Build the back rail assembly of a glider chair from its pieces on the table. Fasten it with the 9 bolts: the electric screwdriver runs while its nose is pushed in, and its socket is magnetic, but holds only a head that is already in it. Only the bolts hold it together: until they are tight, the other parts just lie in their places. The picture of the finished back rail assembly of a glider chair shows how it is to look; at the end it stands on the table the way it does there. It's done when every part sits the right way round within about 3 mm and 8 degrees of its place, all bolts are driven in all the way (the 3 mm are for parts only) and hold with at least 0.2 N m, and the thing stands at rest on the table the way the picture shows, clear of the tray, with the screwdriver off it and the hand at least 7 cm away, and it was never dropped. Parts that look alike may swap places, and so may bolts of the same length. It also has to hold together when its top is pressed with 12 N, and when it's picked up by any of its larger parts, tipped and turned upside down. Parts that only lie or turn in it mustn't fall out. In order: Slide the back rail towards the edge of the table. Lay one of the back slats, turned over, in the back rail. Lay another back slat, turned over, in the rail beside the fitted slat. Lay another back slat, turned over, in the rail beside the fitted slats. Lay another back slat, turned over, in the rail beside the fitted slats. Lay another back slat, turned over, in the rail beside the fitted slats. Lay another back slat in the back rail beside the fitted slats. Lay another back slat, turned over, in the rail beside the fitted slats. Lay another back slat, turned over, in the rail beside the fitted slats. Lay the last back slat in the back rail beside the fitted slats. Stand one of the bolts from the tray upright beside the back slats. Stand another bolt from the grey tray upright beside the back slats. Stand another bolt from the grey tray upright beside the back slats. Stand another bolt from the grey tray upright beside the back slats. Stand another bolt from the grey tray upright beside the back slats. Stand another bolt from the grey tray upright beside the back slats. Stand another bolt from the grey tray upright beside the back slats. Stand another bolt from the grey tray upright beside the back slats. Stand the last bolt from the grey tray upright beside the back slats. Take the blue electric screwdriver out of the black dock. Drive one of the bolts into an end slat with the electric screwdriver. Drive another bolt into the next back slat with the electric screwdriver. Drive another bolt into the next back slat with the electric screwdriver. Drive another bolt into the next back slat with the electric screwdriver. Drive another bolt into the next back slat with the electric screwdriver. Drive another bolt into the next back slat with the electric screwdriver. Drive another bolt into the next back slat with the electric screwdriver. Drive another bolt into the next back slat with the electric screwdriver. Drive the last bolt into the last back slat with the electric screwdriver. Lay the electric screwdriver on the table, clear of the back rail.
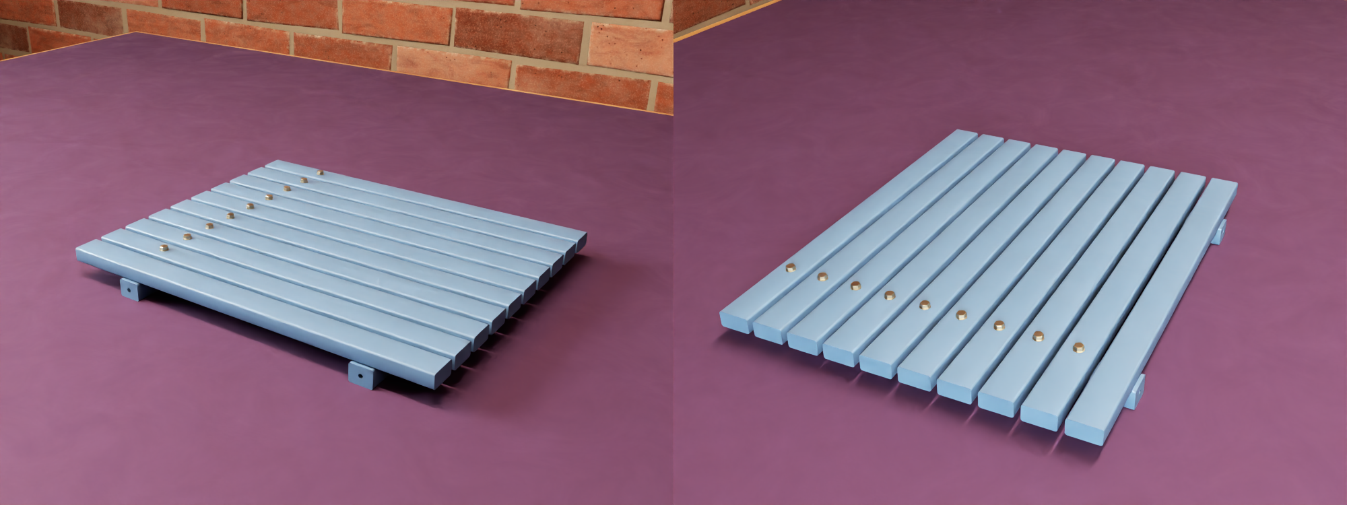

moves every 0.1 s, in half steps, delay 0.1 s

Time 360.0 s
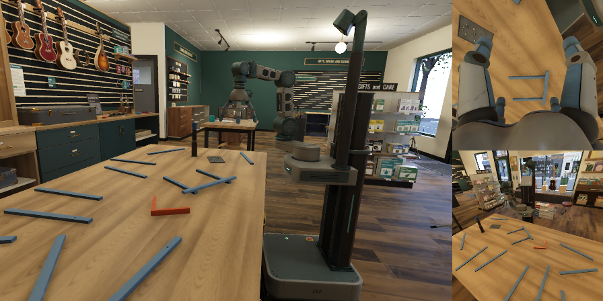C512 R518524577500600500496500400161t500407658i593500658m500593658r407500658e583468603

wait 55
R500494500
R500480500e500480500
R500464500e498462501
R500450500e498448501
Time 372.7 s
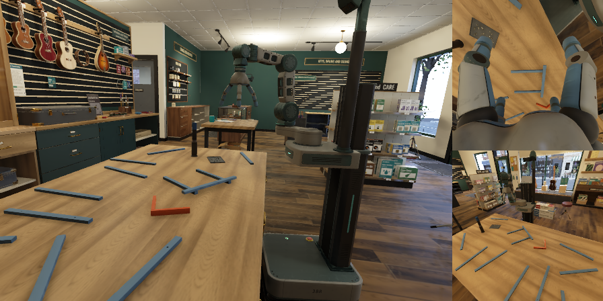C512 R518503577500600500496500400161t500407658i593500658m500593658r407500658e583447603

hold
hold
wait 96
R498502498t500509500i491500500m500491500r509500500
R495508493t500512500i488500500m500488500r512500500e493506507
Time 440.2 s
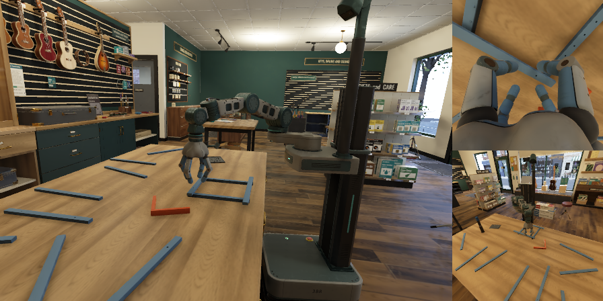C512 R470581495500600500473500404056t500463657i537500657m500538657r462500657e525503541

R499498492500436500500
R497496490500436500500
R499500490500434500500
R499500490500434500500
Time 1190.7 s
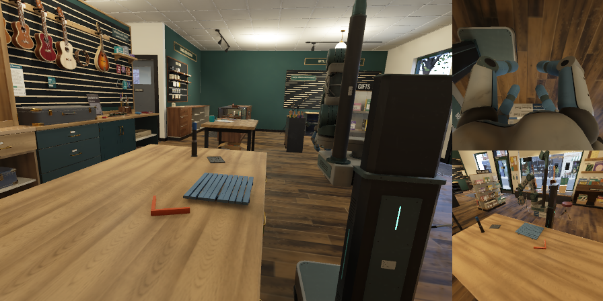C512 R642563588501600500581500559057t500462657i537500657m500538657r463500657e626450537

R484500498500494500500 B507500520
R481500495500494500500 B509500527
R480500497500494500500 B511500535
R479500495500494500500 B513500541
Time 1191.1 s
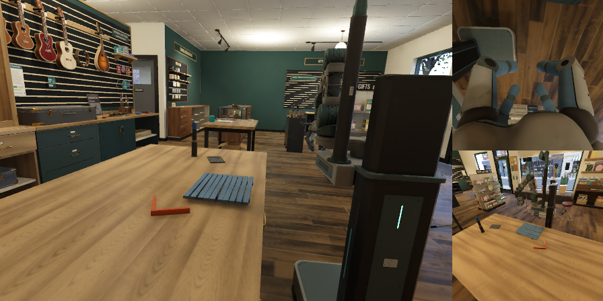C512 R631563590501600500574499568057t500462657i537500657m500538657r463500657e622450537

R479500492500494500500 B514500548
R479500494500494500500 B516500554
R482500492500494500500 B518501560
R484500493500494500500 B520501565
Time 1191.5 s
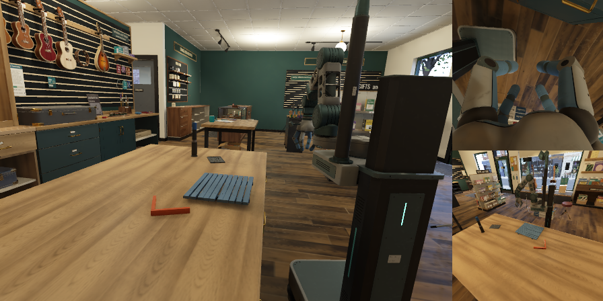C512 R610563589501600500557499582057t500462657i537500657m500538657r463500657e614450536

R484500491500494500500 B522501569
R485500492500494500500 B523501574
R487500493 B524502579
R488500490500496500500 B525502582
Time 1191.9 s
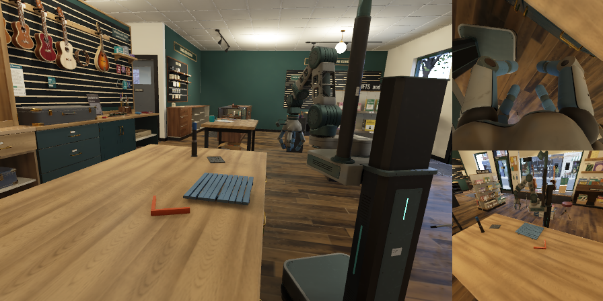C512 R590563586501600500537499593057t500462657i537500657m500538657r463500657e605450534

R490500490500496500500 B525502583
R495500493 B526502585
R495500495500498502500 B527503587
R495500495 B527503588
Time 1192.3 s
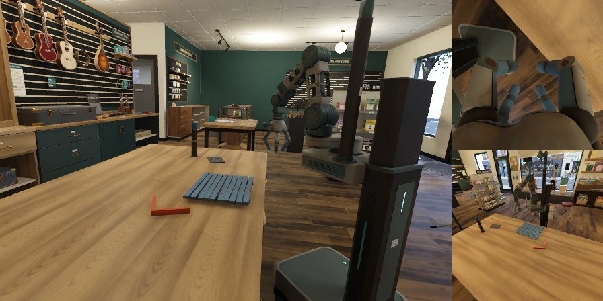C512 R568563576500600501511499599057t500462657i537500657m500538657r463500657e597450531

R499500498500498500500 B527503587
B527503585
R501500503 B527503584
R503500504500502500500 B526503581
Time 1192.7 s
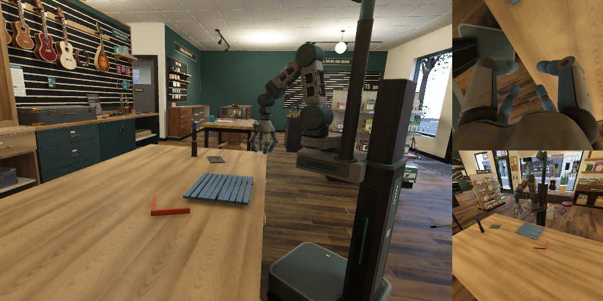C512 R549563561500600501484499599057t500462657i537500657m500538657r463500657e588450525

R501500506 B525503579
R503500507500502500500 B525503575
R501500508500504500500 B524503572
R500500511 B523502568
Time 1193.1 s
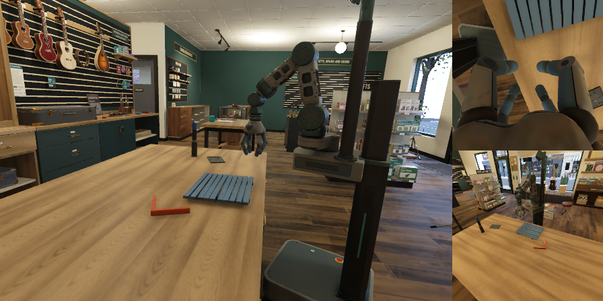C512 R534563544500600501460500592057t500462657i537500657m500538657r463500657e582450520

R503498511500504500500 B521502564
R501500513500504500500 B520502560
R500500513500504500500 B518502556
R499500513500504500500 B517502550
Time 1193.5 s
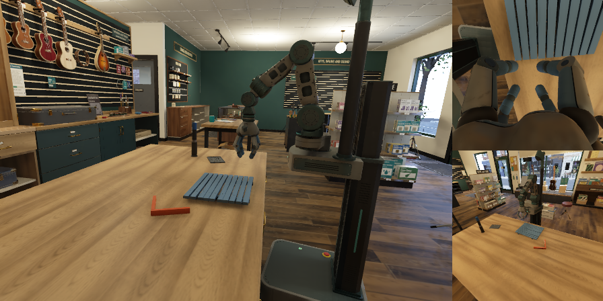C512 R527563533500600501448500585057t500462657i537500657m500538657r463500657e577450515

R500500514500504500500 B515502545
R499500517500504500500 B513502539
R498500517500504500500 B511501533
R498498517500506500500 B509501528
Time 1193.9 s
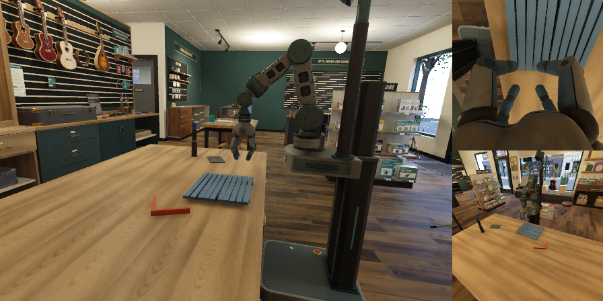C512 R522563525500600501440500580057t500462657i537500657m500538657r463500657e574450511

R497500517500506500500 B507501523
R497500517500504500500 B504501517
R496500519500504500500 B502501509
R496498521500506500500
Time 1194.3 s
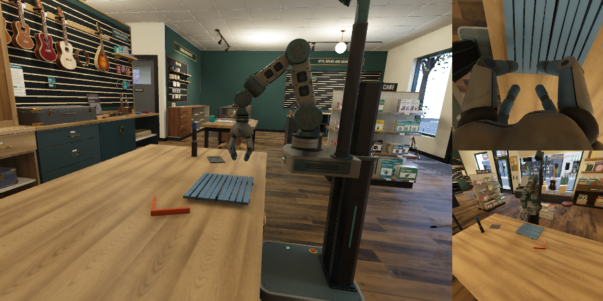C512 R520563525500600500439500580057t500462657i537500657m500538657r463500657e572450511

R497500519500506500500
R499500513500504500500
hold
R499500503
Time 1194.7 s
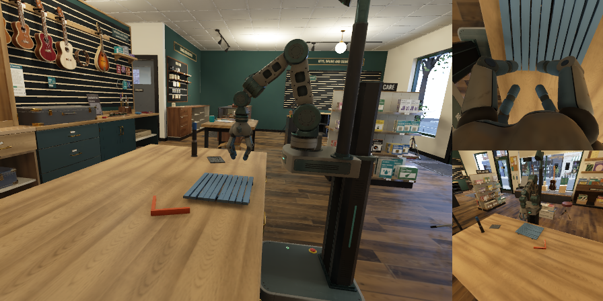C512 R519563527500600500441500581057t500462657i537500657m500538657r463500657e571450512

hold
R501500502
R501500502500502500500
hold
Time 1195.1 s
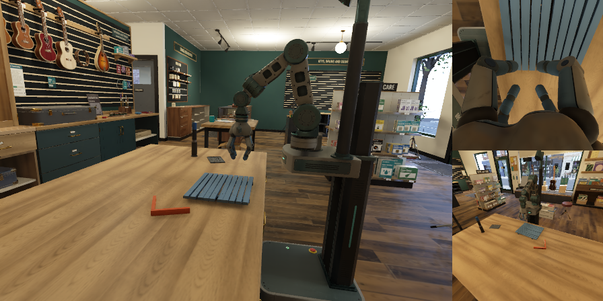C512 R520563528500600500442500581057t500462657i537500657m500538657r463500657e571450512

hold
B500500500
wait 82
R500500504500502500500t500490500i511500500m500510500r490500500
R498502512501508502500
R495504528502516504500
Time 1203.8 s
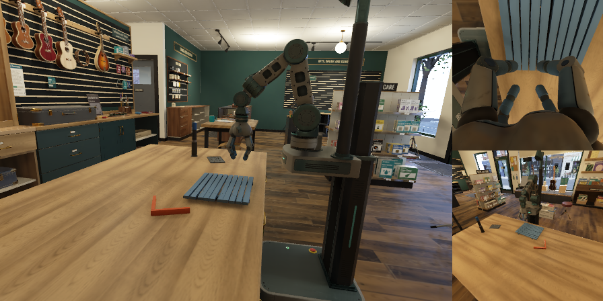C512 R519563528500600501443500582066t500457657i542500657m500542657r458500657e570450512

R494504546505526507500i503500500
R490506563506538508500
R486510573505546511500
R482512580504548514500
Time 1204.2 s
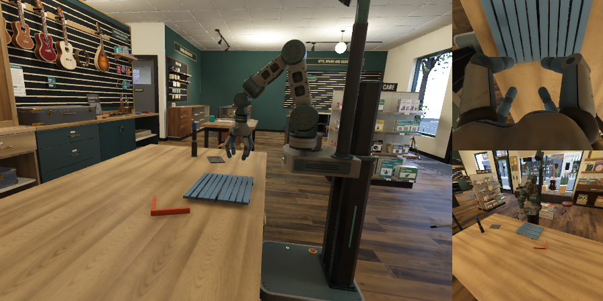C512 R518564539496600504463495593076t500452657i547500657m500547657r453500657e568450516

R481512582504550514500
R483512583504550514500
R484512585503550516500
R484510585501550517500
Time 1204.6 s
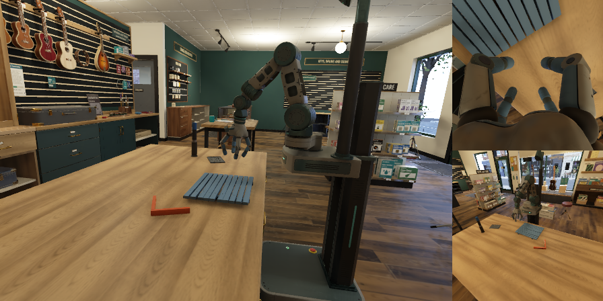C512 R513567557488599509500491600076t500452657i547500657m500548657r453500657e562451524

R484508585501550517500
R483510583499550518500
R483510583499550518500
R486510584497548519500
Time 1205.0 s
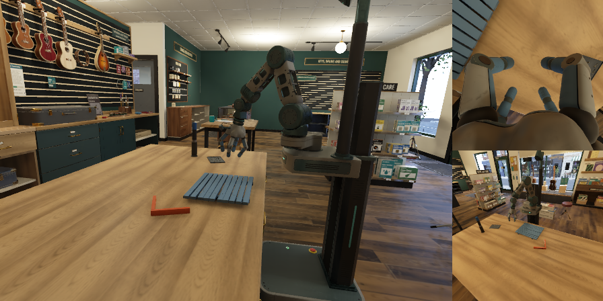C512 R510569575480597515538494592076t500452657i547500657m500548657r453500657e557453533

R487510582496548521500
R487510582496548521500e490518548
R485508582494548522500
R486508580494546522500
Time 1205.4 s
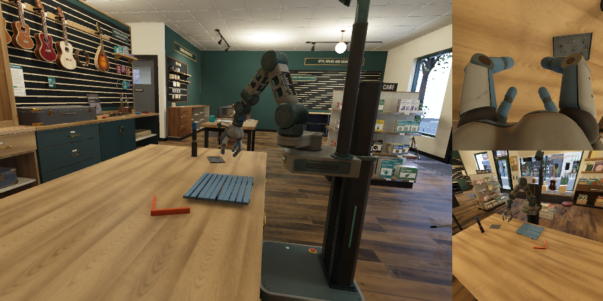C512 R506571593473594520568505573076t500452657i547500657m500548657r453500657e554457544

R485512582492546523500
R486512580492546523500
R488510579492544523500
R487512571492538521500
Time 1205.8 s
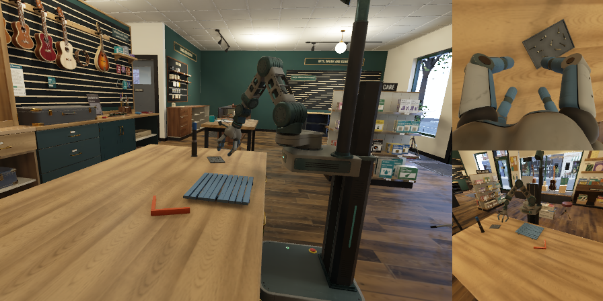C512 R503574610465590525587521544076t500452657i547500657m500548657r453500657e551461556

R489516561493532518500
R492516543495524515500
R495512524498514510500
R497508512498506505500
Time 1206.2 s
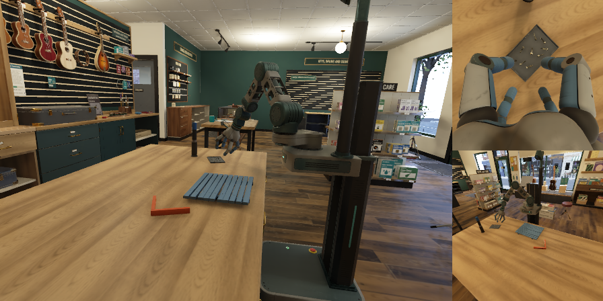C512 R501577622460587529591534523076t500452657i547500657m500548657r453500657e549465564

hold
hold
hold
hold
hold
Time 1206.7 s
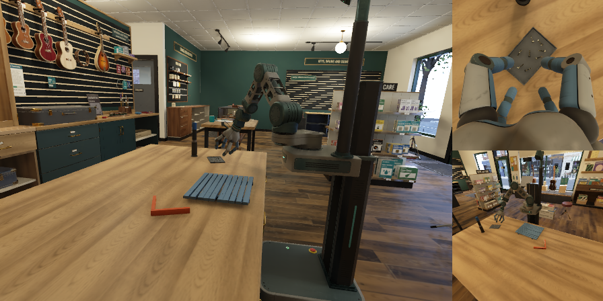C512 R500577623460587529591535522076t500452657i547500657m500548657r453500657e549465565

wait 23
Rt500503501i498500499m500497499r502500499
Rt500519501i491500494m500491494r509500494
Rt500531503i480500480m500479480r520500480
Rt500537500i477500471m500477471r523500471
Rt500529498i485500478m500485478r515500478
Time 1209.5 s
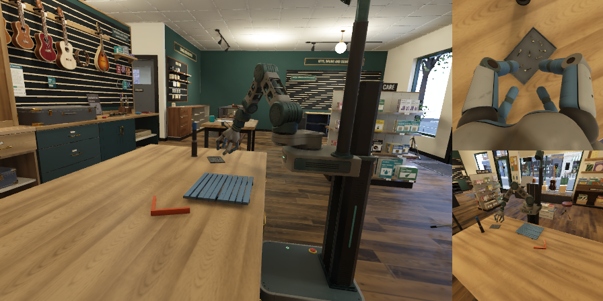C512 R500577623460587529591535522038t500476661i532500645m500532646r467500646e549465565

hold
Rt500508498i499500495m500499495r501500495
Ri498500495m500499495r502500495
Rm500499496
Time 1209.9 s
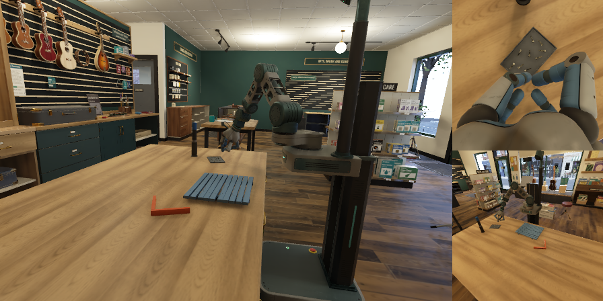C512 R500577623460587529591535522004t500499658i522500628m500522628r478500628e549465565

hold
R500502500i500500499r500500499
R501510497
R500520496
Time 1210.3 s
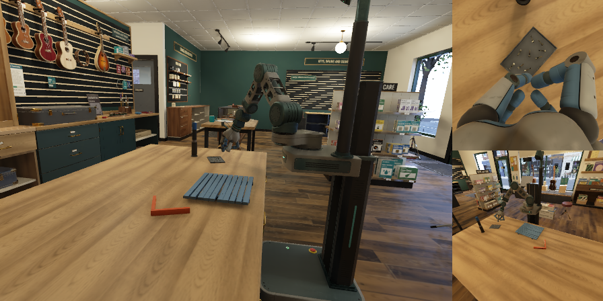C512 R500578623460587529591535522002t500500658i521500624m500521625r479500625e549466566

R499530494
R497536493
R499540492
R499538492
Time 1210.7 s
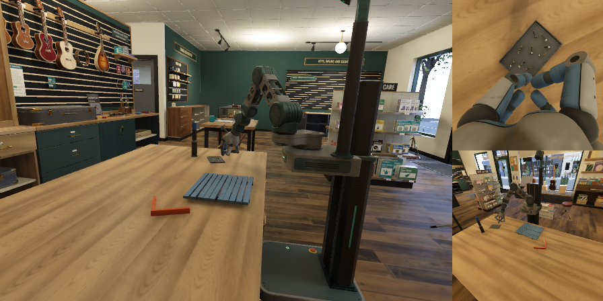C512 R500587621460587529591535522002t500500657i521500624m500521624r479500625e547470569

R500530496
R499522498
R500518500
R503516501
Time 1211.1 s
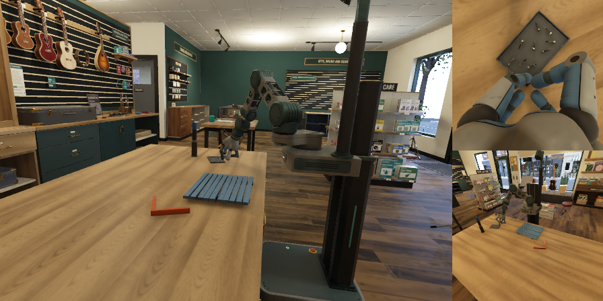C512 R500591621460587529591535522002t500500657i521500624m500521624r479500625e546473571

R502514499
R500514500500502500500
R498514501
R500518500
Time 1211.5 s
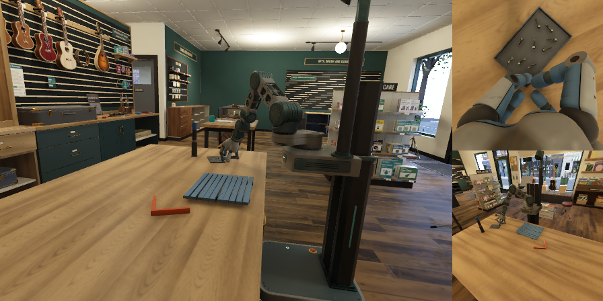C512 R500593621459586530591536521001t500501657i521500624m500521624r479500625e545474572

R502520499
R503522501
hold
R503522501498500496500t500498502
hold
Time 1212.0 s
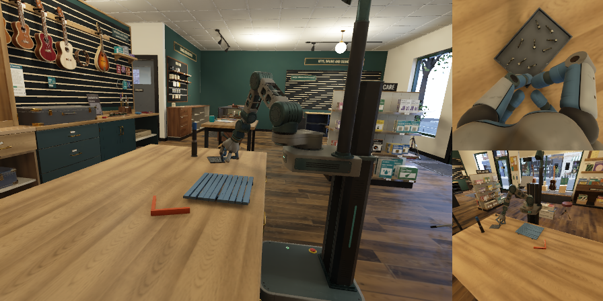C512 R500593621459586530591536522001t500501657i521500624m500521624r479500625e545475573

hold
Rt500497502
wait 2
R502522499t500497502
R506522498
R507522497t500497502
R511520495t500497501
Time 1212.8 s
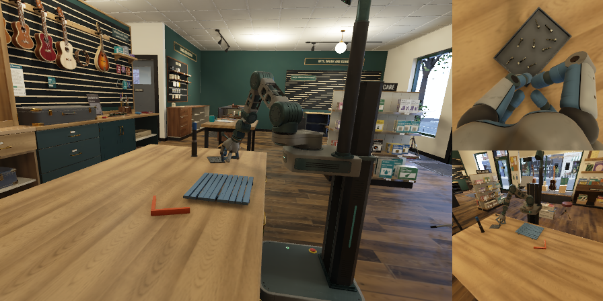C512 R501593621459586530591536522003t500499659i521500624m500521624r479500625e546474572

R514520492
R517518488496500495500
R521516482495500493500t500503499
R527516477494500492500t500504498
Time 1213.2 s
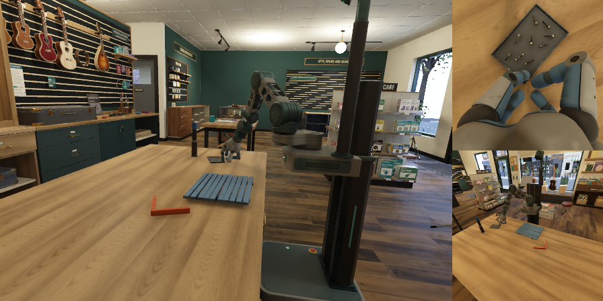C512 R503593620459586530591536521010t500492661i521500624m500521624r479500625e547473572

R534514477494500492500t500506497
R540514476493500490500t500507497
R544514470492498491500t500509496
R552514463491498489500t500512495e518494490
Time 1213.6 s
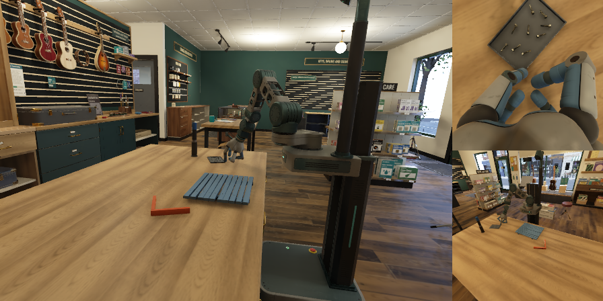C512 R509593618462588529592533520017t500485664i521500624m500521624r479500625e550471571

R553514460491498489500t500517493
R550516464491498489500t500520491
R539516475492498491500t500521490
R533516480492500491500t500522489
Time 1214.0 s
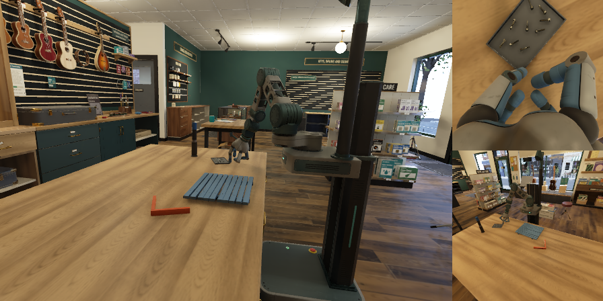C512 R517592613463589526593532521016t500487663i521500624m500521624r479500625e554469569

R527516482t500523488
R522516486t500523488
Rt500523487
Rt500524487
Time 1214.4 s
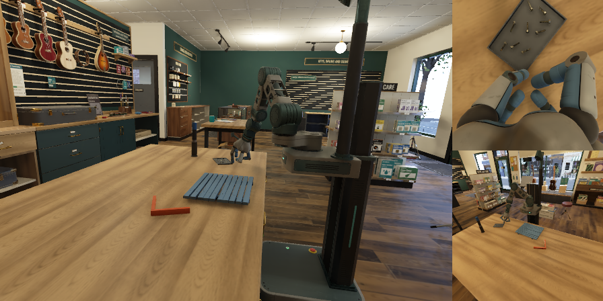C512 R518592612464590525593531520011t500491662i521500624m500521624r479500625e555469569

Rt500525486
Rt500526485
Rt500527484
Rt500528483
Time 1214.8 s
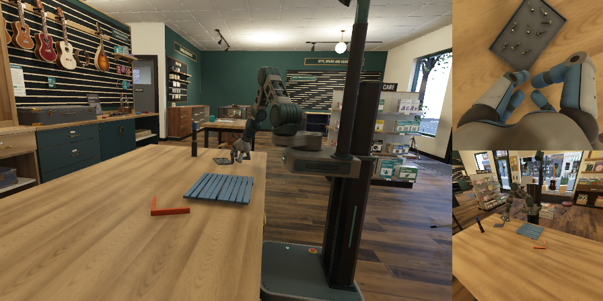C512 R518592612464590525593531520006t500496660i521500624m500521624r479500625e555469569

Rt500527482
Rt500519486
Rt500515488
Rt500512490
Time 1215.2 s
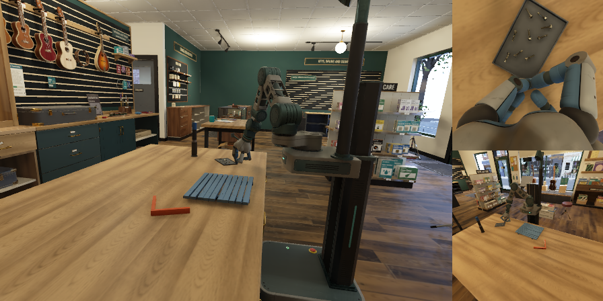C512 R519593611466591525593530520000t500512650i521500624m500521624r479500625e554469569

R510510498t500510492
R508506499t500509493
R503504501t500507494
R499498503t500505495
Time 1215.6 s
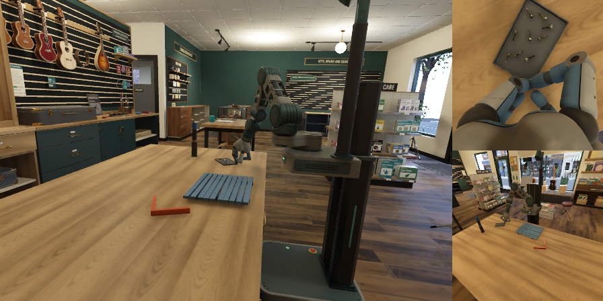C512 R518593611466591524594529520000t500514649i521500624m500521624r479500625e554469569

R498488505t500503497
R498478505t500500499
R495470504t500490507
R494464502501498497500t500487509
